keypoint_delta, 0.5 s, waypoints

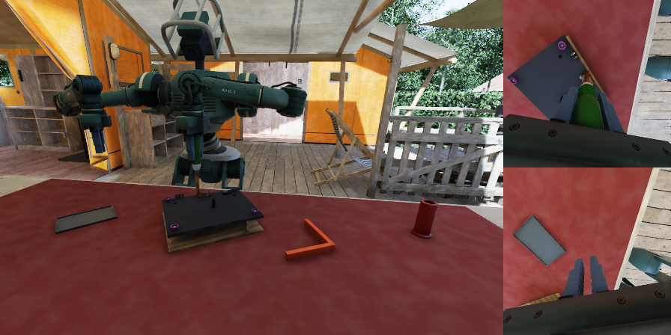R -519 187 783, 1 100 0, -23 1 97, 12. L -173 182 705, 1 100 -1, 36 0 93, 34. Base. Camera 370, 1 30 95, 100 -2 0

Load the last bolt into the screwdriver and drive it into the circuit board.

R500501499502500500501500500 L500504500489500469514501532 B500500500
